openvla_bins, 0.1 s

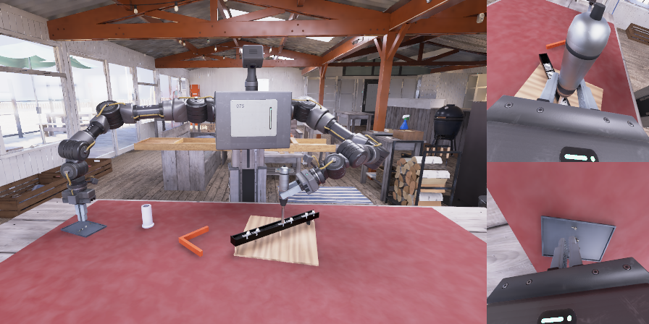R -666 230 1104, 0 97 24, 100 1 -4, 6. L 146 114 977, -88 47 9, -3 -24 97, 35. Base. Camera 527, 0 -97 -24

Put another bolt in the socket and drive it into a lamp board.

128 127 128 128 105 122 17 128 128 128 128 128 128 1 128 128 128
